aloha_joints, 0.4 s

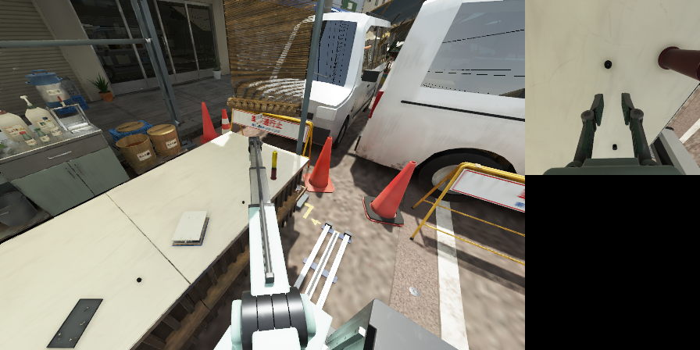R joints 49 88 230 236 0 -88 21, 652 -701 93, -1 0 -100, -94 -33 1, 30. Torso joints 630. Base. Head -54 39. Camera 6 101 871, 46 -63 -63, -81 -59 0
[0.860, 1.528, 0.230, 0.236, -0.007, -1.531, 0.373, 0.31, 0.630, 0.000, 0.000, 0.000, -0.942, 0.679]

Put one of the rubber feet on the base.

[0.863, 1.475, 0.252, 0.258, 0.000, -1.476, 0.370, 0.31, 0.630, 0.000, 0.000, 0.000, -0.942, 0.679]
